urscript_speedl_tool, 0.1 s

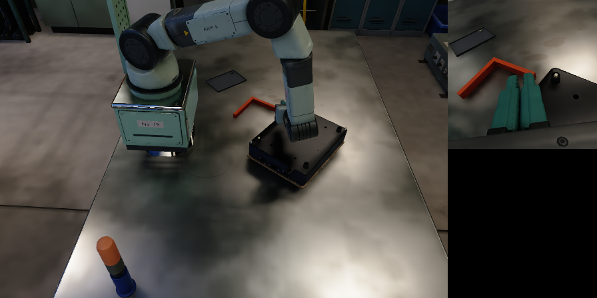R 198 699 900, -3 38 92, 100 -1 4, 6. Camera 831, 0 71 71, 100 1 0

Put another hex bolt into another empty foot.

speedl(in_tool([-0.063, 0.045, -0.201, -0.53, 0.42, 0.11]), a=5)
rq_move(245)
